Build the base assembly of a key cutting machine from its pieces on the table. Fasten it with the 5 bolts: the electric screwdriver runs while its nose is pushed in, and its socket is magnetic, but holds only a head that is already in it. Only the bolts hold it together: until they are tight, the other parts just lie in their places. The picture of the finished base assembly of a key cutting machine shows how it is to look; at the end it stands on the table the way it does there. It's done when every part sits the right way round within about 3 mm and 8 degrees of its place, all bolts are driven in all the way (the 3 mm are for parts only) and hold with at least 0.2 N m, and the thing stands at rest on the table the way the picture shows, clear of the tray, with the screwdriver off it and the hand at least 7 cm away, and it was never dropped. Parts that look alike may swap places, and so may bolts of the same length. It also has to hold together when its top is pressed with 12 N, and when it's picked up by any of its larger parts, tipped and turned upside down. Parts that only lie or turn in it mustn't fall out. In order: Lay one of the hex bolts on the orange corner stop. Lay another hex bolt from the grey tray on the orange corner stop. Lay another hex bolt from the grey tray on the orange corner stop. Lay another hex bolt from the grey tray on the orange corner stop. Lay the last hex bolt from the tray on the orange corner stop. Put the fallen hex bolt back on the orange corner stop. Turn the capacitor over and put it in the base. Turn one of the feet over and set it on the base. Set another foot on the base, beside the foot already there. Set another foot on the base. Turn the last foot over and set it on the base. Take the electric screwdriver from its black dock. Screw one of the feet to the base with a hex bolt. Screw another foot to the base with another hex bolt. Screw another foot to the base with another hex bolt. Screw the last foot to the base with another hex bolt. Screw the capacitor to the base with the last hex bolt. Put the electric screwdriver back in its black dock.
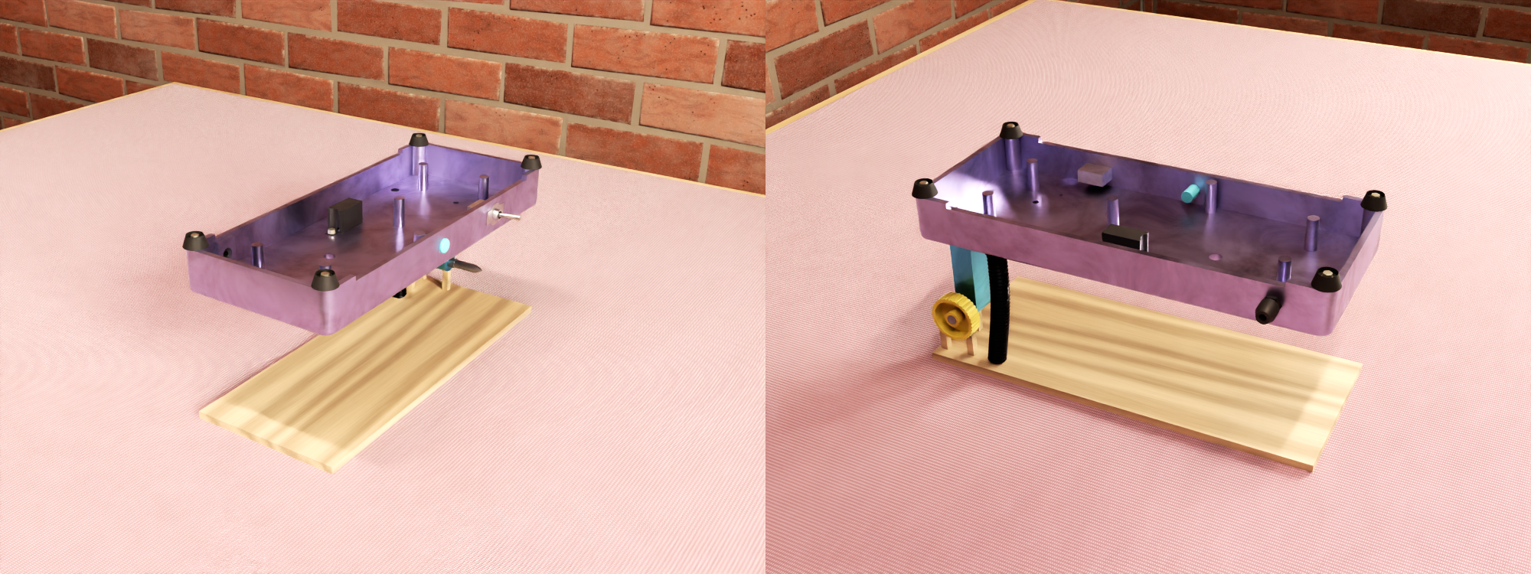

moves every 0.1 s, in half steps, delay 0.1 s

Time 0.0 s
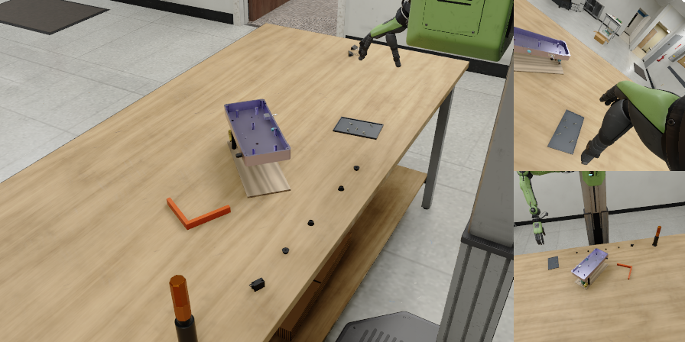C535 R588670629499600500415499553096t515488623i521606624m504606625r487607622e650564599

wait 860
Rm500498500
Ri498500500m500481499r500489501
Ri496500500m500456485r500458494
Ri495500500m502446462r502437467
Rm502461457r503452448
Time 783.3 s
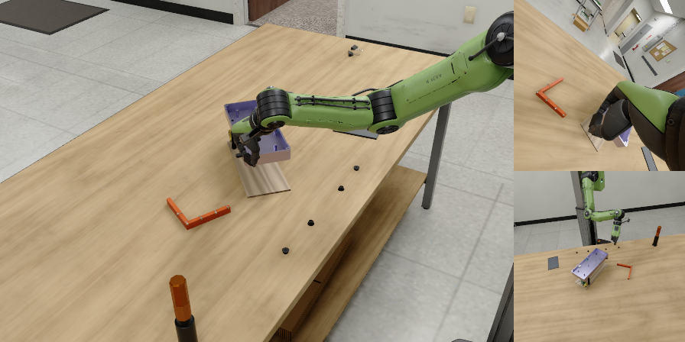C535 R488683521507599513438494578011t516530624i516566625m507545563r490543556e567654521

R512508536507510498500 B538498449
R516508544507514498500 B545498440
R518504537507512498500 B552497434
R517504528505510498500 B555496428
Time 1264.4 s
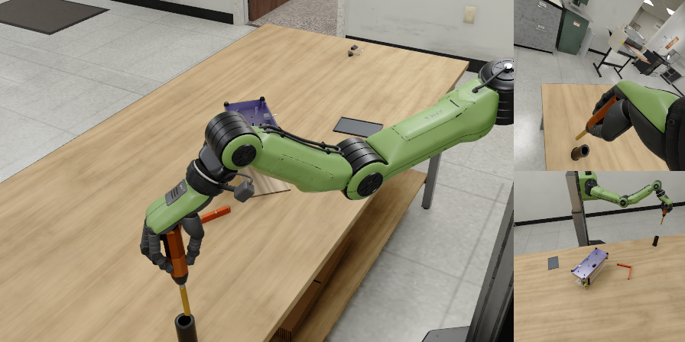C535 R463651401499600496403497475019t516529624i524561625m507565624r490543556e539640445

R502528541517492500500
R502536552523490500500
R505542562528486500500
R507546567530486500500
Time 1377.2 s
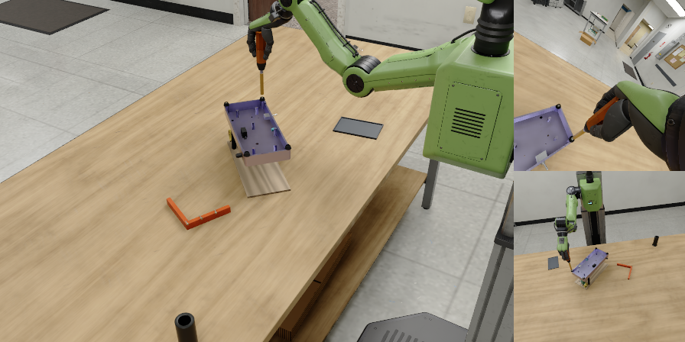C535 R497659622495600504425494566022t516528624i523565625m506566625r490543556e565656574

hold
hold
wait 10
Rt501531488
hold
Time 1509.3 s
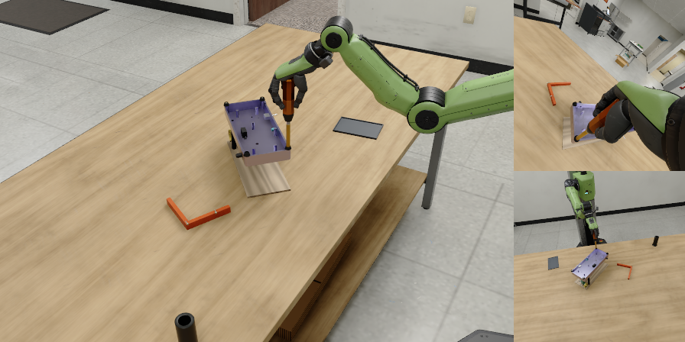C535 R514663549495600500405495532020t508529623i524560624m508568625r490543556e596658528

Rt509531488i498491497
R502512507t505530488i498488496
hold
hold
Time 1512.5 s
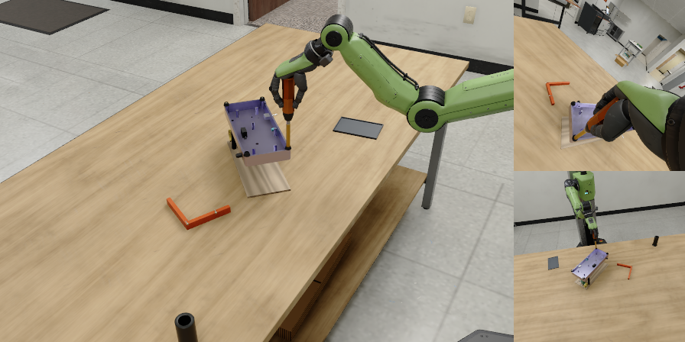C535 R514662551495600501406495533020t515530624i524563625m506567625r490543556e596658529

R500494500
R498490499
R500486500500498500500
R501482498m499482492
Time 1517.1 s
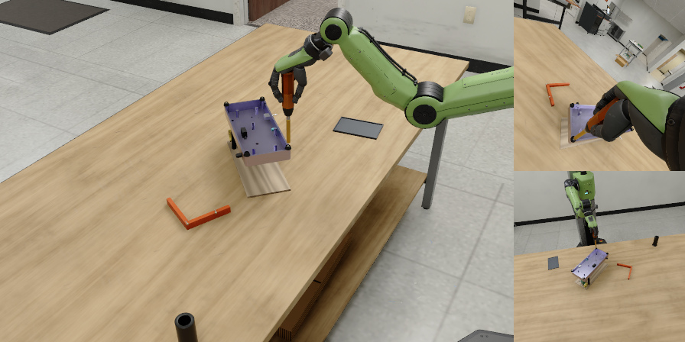C535 R514659551496600501405496532020t515530624i524563625m506567625r490543556e595655529

hold
hold
Rt501529489
hold
hold
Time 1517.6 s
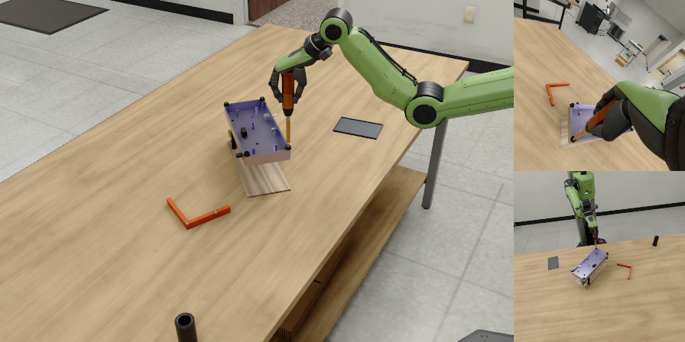C535 R514659551496600501405496532020t516529624i524563625m506567625r490543556e595655529

hold
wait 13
Rt500529489
hold
hold
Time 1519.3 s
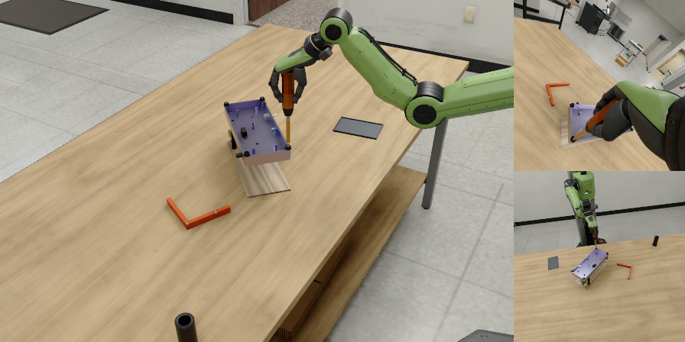C535 R514659551496600501405496532020t515529624i524563625m506567625r490543556e595655529

hold
Rt502529488m499482491
hold
hold
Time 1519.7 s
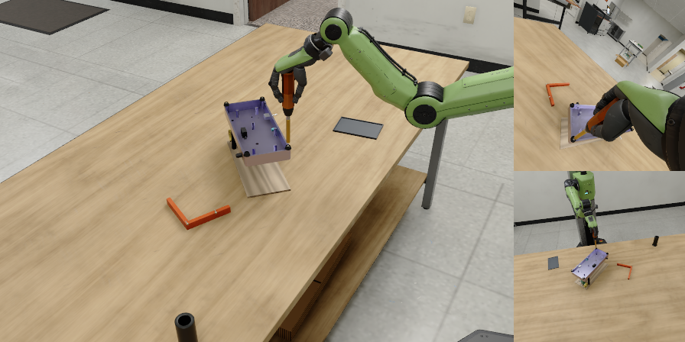C535 R514659551496600501405496532020t515529624i523563625m506566625r490543556e595655529

Rm500482492
hold
hold
hold
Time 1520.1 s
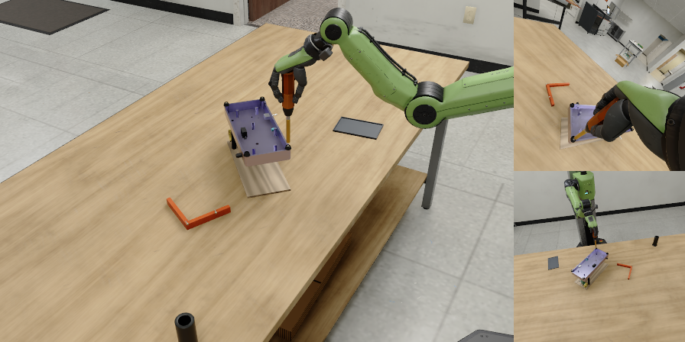C535 R514659551496600501405496532020t515529624i523563625m506566625r490543556e595655529

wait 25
Rt503529489
hold
hold
hold
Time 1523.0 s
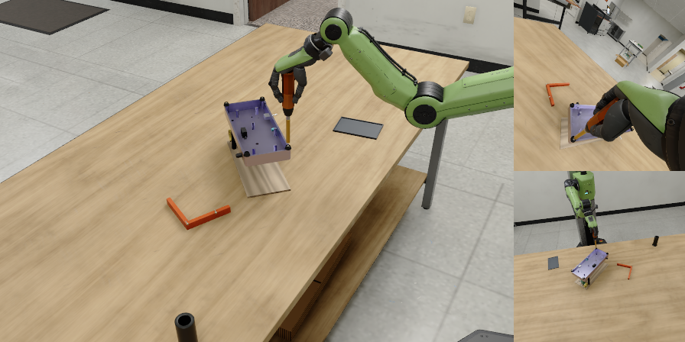C535 R514659551496600501405496532020t516529624i523563625m506566625r490543556e595655529

hold
Rt501529489
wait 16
Rt500529489
hold
hold
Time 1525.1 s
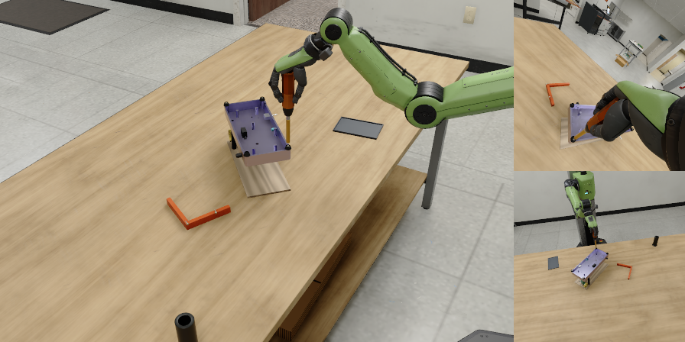C535 R514659551496600501405496532020t515529624i523563625m506566625r490543556e595655529

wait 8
Rt502530488
hold
hold
hold
hold
hold
hold
hold
R501494503
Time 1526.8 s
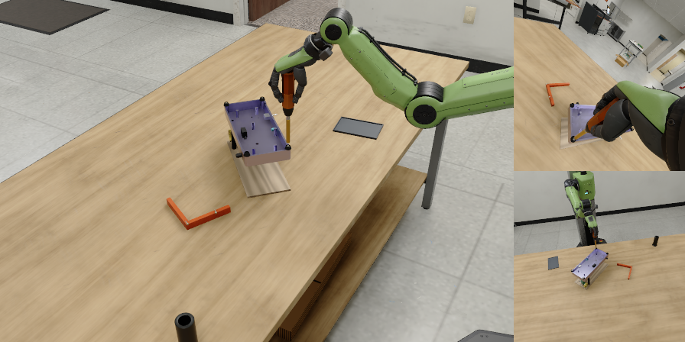C535 R514659551496600501405496532020t515529624i523563625m506566625r490543556e595655529

R507488511503498497500
R513486522506498496500
R523504536509498493500
R531524550513496488500
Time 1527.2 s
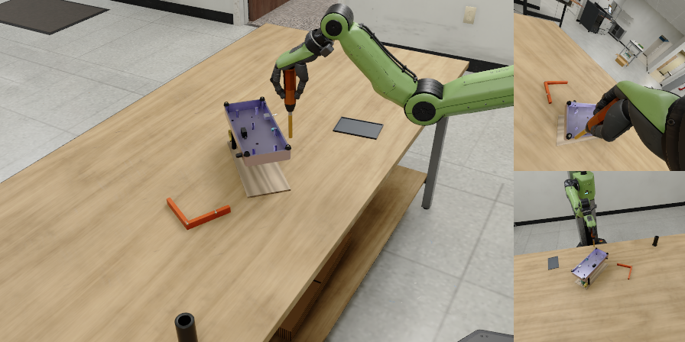C535 R516657554498600504405497531020t515529624i523563625m506566625r490543556e595654531

R539536561514494486500
R544540565516494485500
R550542566517494483500
R554540563515494482500
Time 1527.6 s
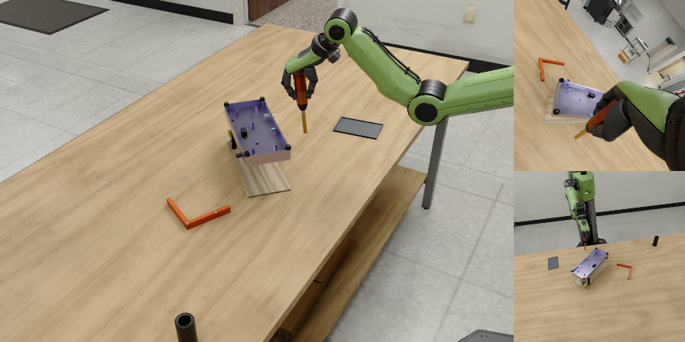C535 R525666568508599515404504527020t515529624i523563625m506566625r490543556e599658537

R555536563515494482500
R557534564516492480500
R561532561516492480500
R564530558516492480500
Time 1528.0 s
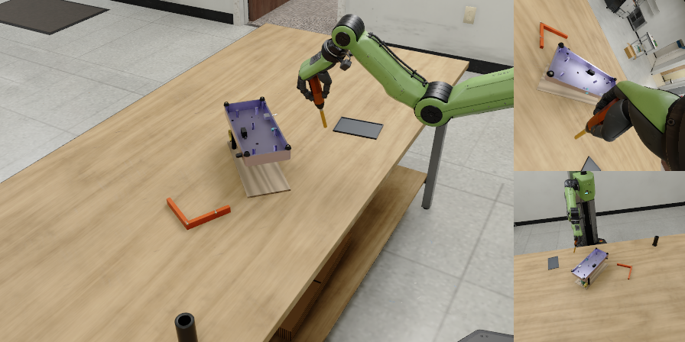C535 R538674583521594527404515523020t515529624i523563625m506566625r490543556e606663544

R566530559516492480500
R566528559517490478500t503530489
R568526557515490476500
R571522556515490476500
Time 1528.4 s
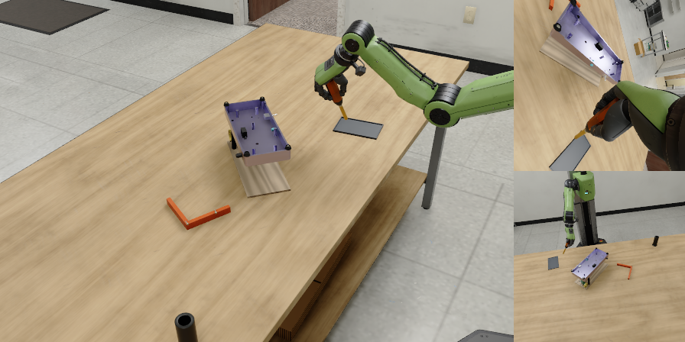C535 R553681596533586540406527518020t515529624i523563625m506566625r490543556e614668551

R572518552515490476500
R575516551516488474500t501529488
R577514552514488473500
R577510552515488471500
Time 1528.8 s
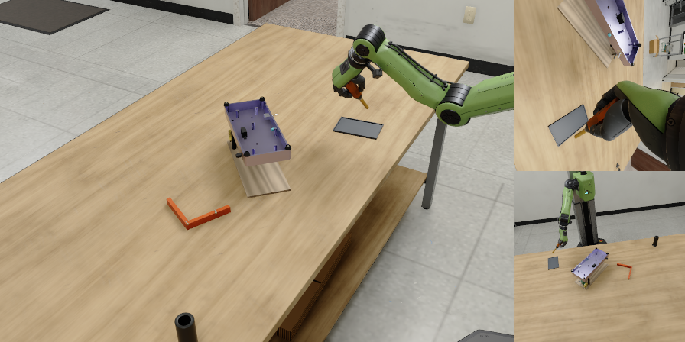C535 R569684608544573552411543514020t516530624i524563625m506566625r490543556e625671558

R575504549515488471500
R577498546513488471500
R576496543513488471500
R573496540513488471500t500529489
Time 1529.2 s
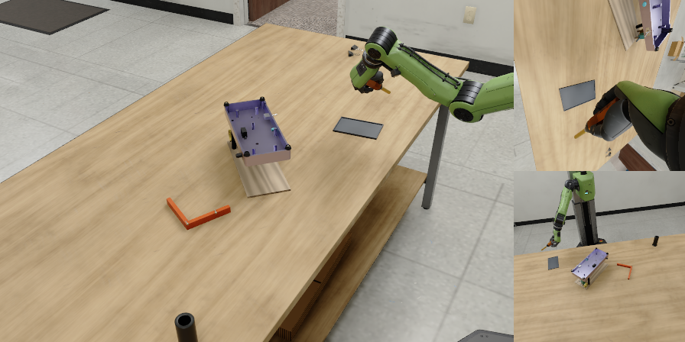C535 R585685620552557564421560512020t516530624i524563625m506566625r490543556e636673564

R569494538511486470500
R565490537511486470500
R560484533509488471500
R555482529508490473500
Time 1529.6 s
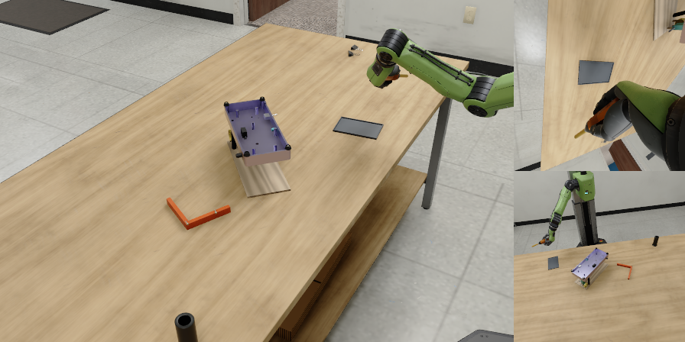C535 R600682629556538574435576510020t516530624i524563625m506566625r490543556e647673569

R547484524506492477500
R539484517506492479500
R530486511506494485500
R521490508504496489500
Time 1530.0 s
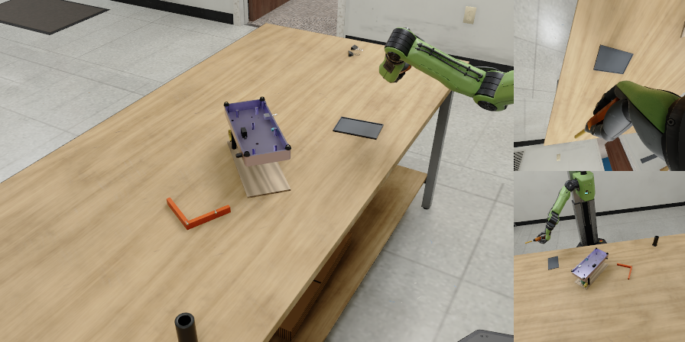C535 R609678634556525579448585510020t516530624i524563625m506566625r490543556e654670573

R511494504
R504496501
hold
hold
hold
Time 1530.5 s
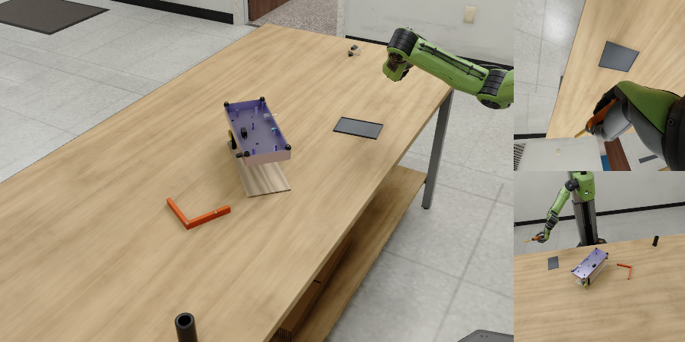C535 R611677635556522580451587510020t516530624i524563625m506566625r490543556e657670574

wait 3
R499498497500498500500 B500500504
R492498493500496500500 B501500512
R477498487497492503500 B502500524
R463496480496488505500 B503500536
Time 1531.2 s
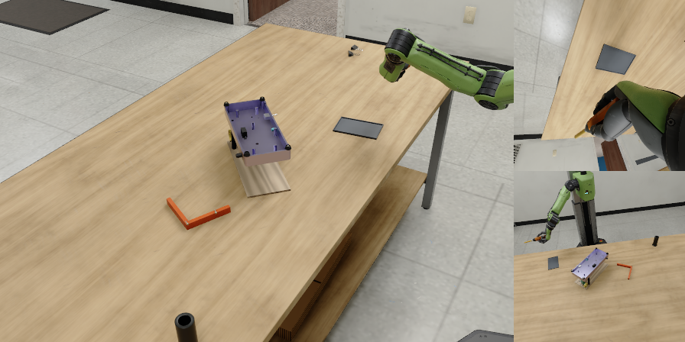C535 R606677633553523582451587508020t516530624i524563625m506566625r490543556e655670573

R458496476496486505500t500529489 B504500547
R460496475495486502500 B504500555
R467496475495488502500 B504500562
R472498477497490503500 B505500568
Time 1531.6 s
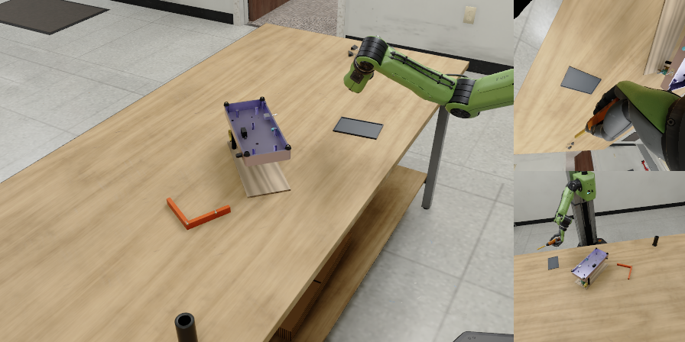C535 R571677616530527591448585491020t515530624i524563625m506567625r490543556e633672567

R476496478497492503500 B506500573
R480498480497492501500t500529488 B506500576
R487498484497494501500 B506500578
R493496489499496502500 B506500578
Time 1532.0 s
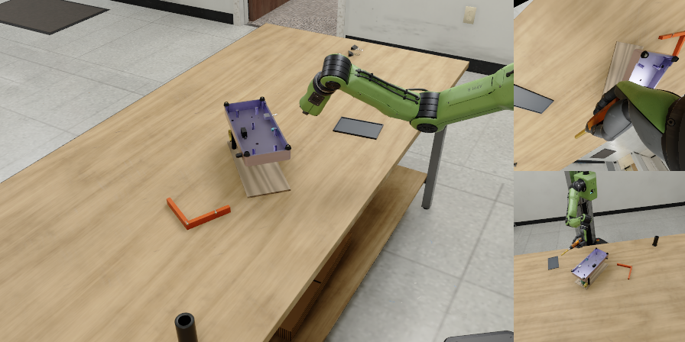C535 R531678584503530595452584475020t515530624i524563625m506567625r490543556e606673552

B506500576
R502498501 B506500571
R507498509502504501500 B505500566
R511498517502506501500 B504500559
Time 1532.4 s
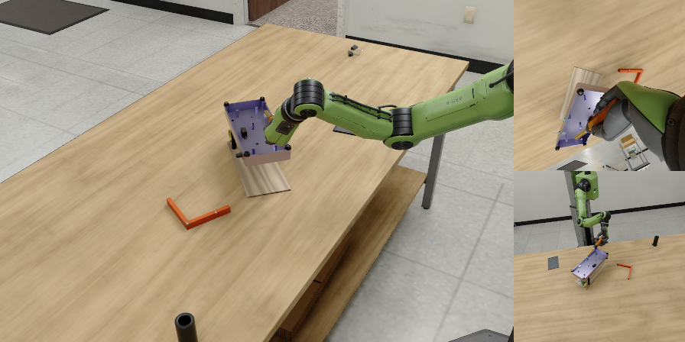C535 R504677548480530593459584464020t514530624i524563625m506567625r490543556e583673533

R512498524504508500500t502528489 B504500551
R514498531504510500500 B504500541
R515500535504512500500 B503500530
R515500540506512500500 B501500519
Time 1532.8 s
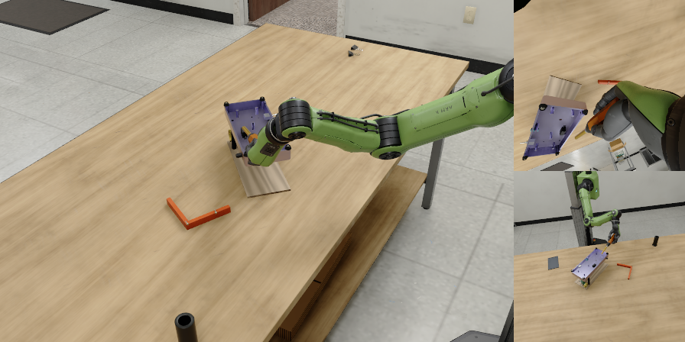C535 R494677529473528592462585463020t514530624i524563625m506567625r490543556e572672522

R517498545506512500500 B501500509
R516498538506512500500 B507500510
R505498515502504501500 B518500524
R489500472498494499500 B529501543
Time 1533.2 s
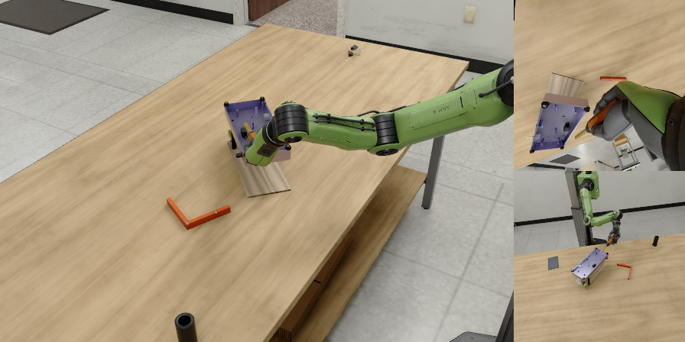C535 R494677531478524594460586469020t515530624i524563625m506567625r490543556e570670522

R479500441494484500500 B537502557
R483498438494484500500 B541502561
R495496462496490499500 B540502557
R502496494 B533502548
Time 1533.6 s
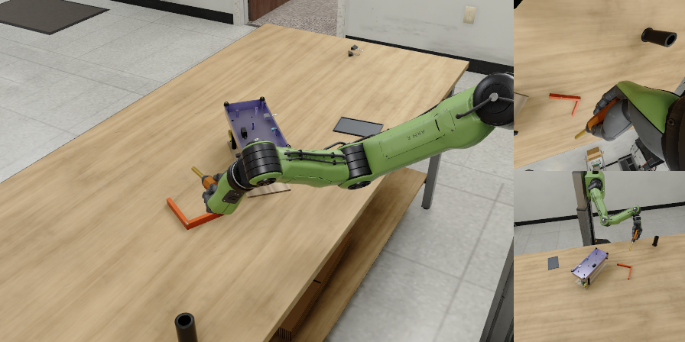C535 R467678480454528584471585456020t515530624i524563625m506567625r490543556e548672493

R507496522502506501500 B522501533
R510498548505514504500
R509496567507518505500t502528489
R509496563507516503500
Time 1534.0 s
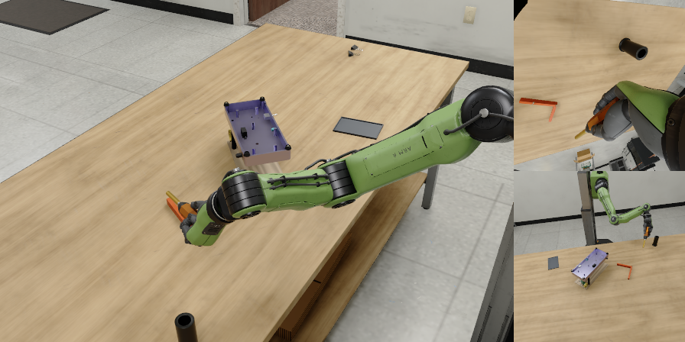C535 R460678465452525584471586458020t515530624i524563625m506567625r490543556e536671477

R504498536504510501500
R498500510502504501500
hold
R504498501500500500500
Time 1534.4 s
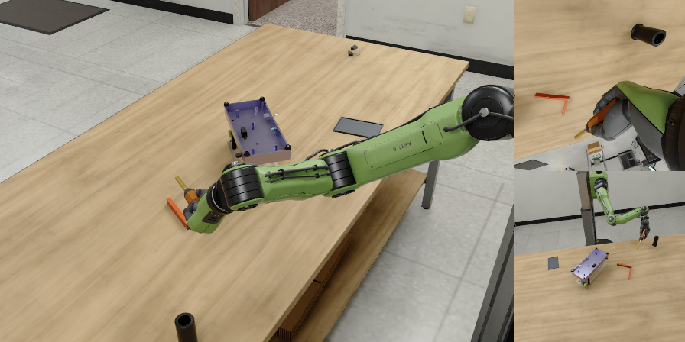C535 R461677474458522588467587463020t515530624i524563625m506567625r490543556e537670483

R504498500
hold
hold
hold
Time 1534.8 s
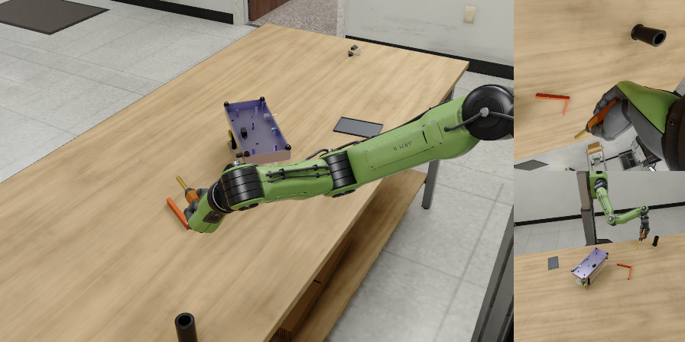C535 R462677474458522588467587463020t515530624i524563625m506567625r490543556e537670483

hold
hold
Ri498487496
R503510499
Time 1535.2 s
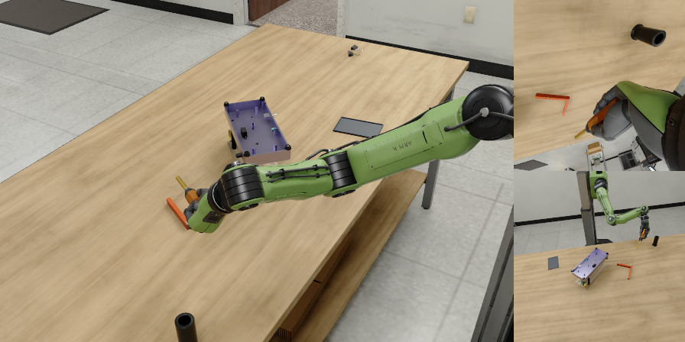C535 R462677474458522588467587463020t515530624i524563625m506567625r490543556e537670483

R502528501500498500500
R504548501502496501500
R507562503501494503500
R509574503499492502500t502528489m499481491
